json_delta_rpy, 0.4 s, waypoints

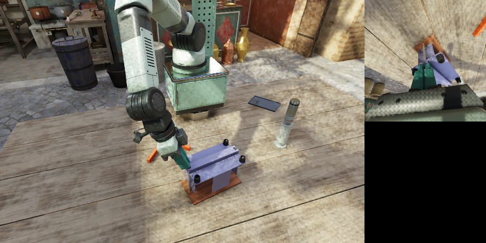R 469 -186 148, 12 37 -92, -96 29 0, 6. Camera 873 -291 618, -77 20 -60, 27 96 -3

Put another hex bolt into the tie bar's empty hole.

{"arm": {"position": {"x": -0.3, "y": -0.1, "z": -1.9}, "grip": 0.00}}
